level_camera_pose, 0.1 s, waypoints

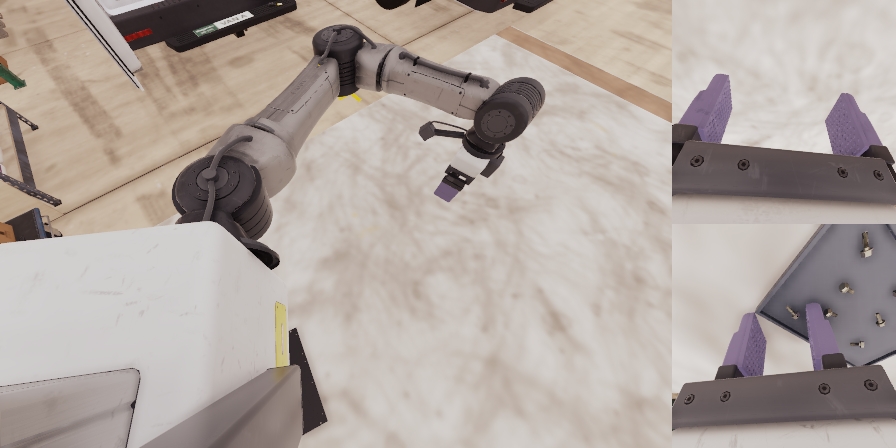R 351 613 -803, 0 100 0, -7 0 -100, 40. L 266 415 305, 0 100 0, 62 1 79, 90. Base. Camera 1389, 0 91 42, 100 0 0
R588653049500600500493500400040 L567604326500600500562501579090 B500500500

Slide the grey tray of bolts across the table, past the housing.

R588654049500600500492500400040 L567604326500600499562501579090
